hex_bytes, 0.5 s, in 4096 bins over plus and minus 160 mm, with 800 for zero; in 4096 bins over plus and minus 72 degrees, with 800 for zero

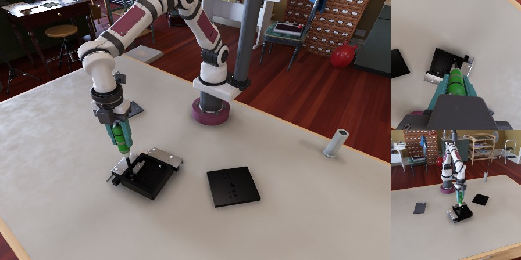R -199 452 434, 0 100 1, -98 0 20, 31. Camera 652, 1 68 73, 100 -1 0

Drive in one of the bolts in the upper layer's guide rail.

80280180C800800800FFF
